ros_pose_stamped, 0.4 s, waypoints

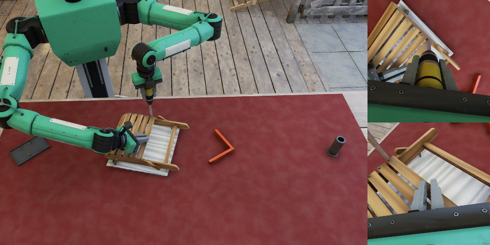R 632 83 95, -19 80 -57, 97 23 -1, 8. L 522 153 220, 0 0 -100, 3 100 0, 34. Base. Camera 1401 -94 1136, -58 27 -77, 41 91 1
right_pose: {position: {x: 0.6320, y: 0.0829, z: 0.0952}, orientation: {x: -0.550, y: -0.694, z: -0.286, w: 0.366}}
right_gripper: {position: 0.0081}
left_pose: {position: {x: 0.5224, y: 0.1531, z: 0.2196}, orientation: {x: 0.015, y: 1.000, z: 0.001, w: 0.000}}
left_gripper: {position: 0.0337}
base: {forward: 0.0000, left: 0.0000, turn_left: 0.000}

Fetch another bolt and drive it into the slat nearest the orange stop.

right_pose: {position: {x: 0.6323, y: 0.0824, z: 0.0929}, orientation: {x: -0.550, y: -0.694, z: -0.286, w: 0.366}}
right_gripper: {position: 0.0091}
left_pose: {position: {x: 0.5229, y: 0.1540, z: 0.2148}, orientation: {x: 0.011, y: 1.000, z: 0.000, w: -0.001}}
left_gripper: {position: 0.0003}
base: {forward: -0.0002, left: -0.0005, turn_left: 0.000}
